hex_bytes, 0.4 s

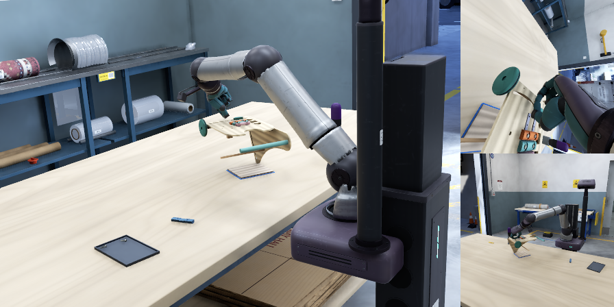R -38 445 1936, 49 87 10, -22 1 98, 0, tips 18 40 106, 19 52 108, 6 45 62, -10 43 56, -22 42 51. Base. Camera 622, -2 28 96, 100 6 0

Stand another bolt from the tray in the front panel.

81D80F84A800800800FFF800800800800800800800800800800800800800800800800800800
